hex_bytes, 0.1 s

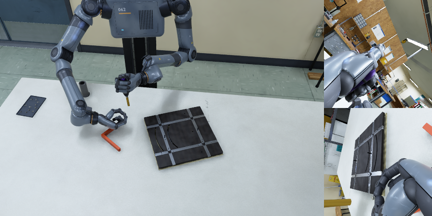R -183 999 906, 76 -5 65, 56 56 -61, 0, tips 17 40 107, 24 51 109, 6 44 68, -13 41 61. L -223 789 920, -98 -18 -2, -3 10 99, 0, tips 68 -95 79, 25 -48 85, 6 -40 77, -13 -42 75. Base. Camera 1087, 0 73 69, 100 0 0

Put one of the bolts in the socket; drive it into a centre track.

805808837800800800FFF800800800800800800800800800800800800800800800800800800FFF800800800800800800800800800800800800800800800
